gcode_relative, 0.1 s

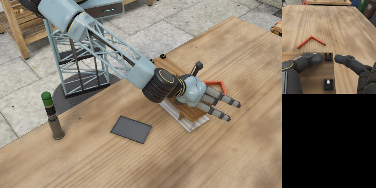R 816 330 940, -13 84 -52, 99 17 3, 26, tips 0 -26 158, 30 125 157, 0 23 160, -30 124 157. Base. Camera 1377 -184 1638, -65 28 -71, 39 92 0

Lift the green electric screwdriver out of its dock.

G91 G1 X0.7 Y-1.2 Z2.8 A0.0 B0.0 C0.0 S25.7
